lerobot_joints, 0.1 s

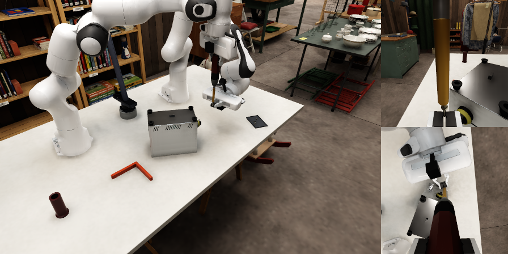R joints 30 29 25 63 -12 90 -26, 534 141 449, -1 0 -100, 98 -21 0, 34. L joints -16 15 18 138 92 79 28, 530 149 230, 9 -99 -6, -100 -9 0, 2. Camera 1175 -676 847, -57 58 -58, 72 70 0
{"right_j1.pos": 29.6, "right_j2.pos": 28.9, "right_j3.pos": 25.4, "right_j4.pos": 63.5, "right_j5.pos": -11.9, "right_j6.pos": 90.1, "right_j7.pos": -25.7, "right_grip.pos": 42, "left_j1.pos": -16.3, "left_j2.pos": 15.1, "left_j3.pos": 18.5, "left_j4.pos": 137.6, "left_j5.pos": 92.0, "left_j6.pos": 79.4, "left_j7.pos": 27.6, "left_grip.pos": 3}

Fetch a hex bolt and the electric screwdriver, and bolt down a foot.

{"right_j1.pos": 29.2, "right_j2.pos": 28.2, "right_j3.pos": 25.5, "right_j4.pos": 65.1, "right_j5.pos": -11.6, "right_j6.pos": 88.7, "right_j7.pos": -25.5, "right_grip.pos": 30, "left_j1.pos": -16.3, "left_j2.pos": 15.0, "left_j3.pos": 18.5, "left_j4.pos": 137.7, "left_j5.pos": 92.0, "left_j6.pos": 79.4, "left_j7.pos": 27.7, "left_grip.pos": 6}
